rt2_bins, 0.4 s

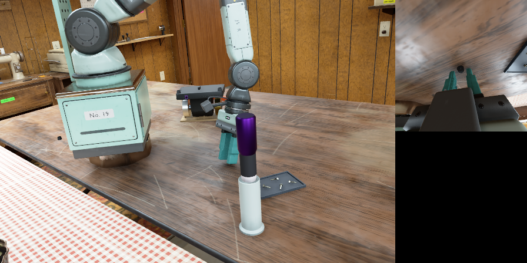R 321 -160 23, -26 -15 -95, 50 -87 0, 27. Camera 243 -975 408, 0 94 -35, 99 -4 -10

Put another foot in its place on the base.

0 125 125 125 164 69 121 183
